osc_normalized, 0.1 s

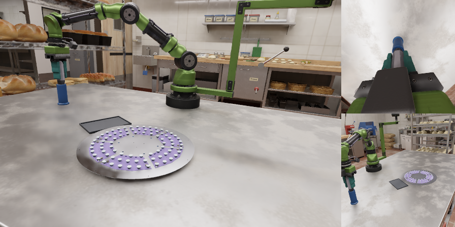R 298 -472 128, 0 0 -100, -97 -25 0, 30. Camera 933 319 263, -88 -36 -30, -39 92 5

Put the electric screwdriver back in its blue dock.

[0.000, 0.000, 0.000, -0.005, -0.001, 0.000, -0.17]
